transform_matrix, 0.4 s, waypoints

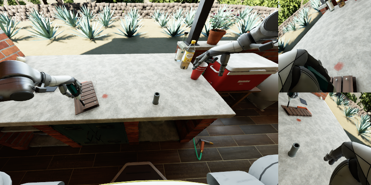R 539 -378 281, 0 0 -100, 64 77 0, 104, tips 9 -10 133, 26 112 135, 7 112 136, -11 43 71. L 522 350 155, 3 0 -100, -85 53 -3, 25, tips 15 -29 134, 25 -69 135, 7 -72 135, -11 -67 131. Base. Camera 135 -3 550, 69 -3 -72, -4 -100 0
right matrix: -0.766 0.643 -0.003 0.539 0.643 0.766 -0.001 -0.378 0.002 -0.002 -1.000 0.281; gripper: 0.104; thumb: 0.009 -0.010 0.133; index: 0.026 0.112 0.135; middle: 0.007 0.112 0.136; ring: -0.011 0.043 0.071
left matrix: -0.527 -0.849 0.034 0.522 -0.850 0.527 -0.001 0.350 -0.017 -0.030 -0.999 0.155; gripper: 0.025; thumb: 0.015 -0.029 0.134; index: 0.025 -0.069 0.135; middle: 0.007 -0.072 0.135; ring: -0.011 -0.067 0.131
base: 0.000 0.000 0.000

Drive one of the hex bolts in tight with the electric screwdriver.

right matrix: -0.765 0.643 -0.002 0.539 0.643 0.765 0.001 -0.378 0.002 -0.001 -1.000 0.281; gripper: 0.103; thumb: 0.009 -0.010 0.134; ring: -0.011 0.043 0.070
left matrix: -0.527 -0.849 0.034 0.522 -0.850 0.527 -0.002 0.350 -0.017 -0.030 -0.999 0.153; gripper: 0.011; thumb: 0.008 -0.053 0.126; index: 0.024 -0.058 0.132; middle: 0.007 -0.060 0.130
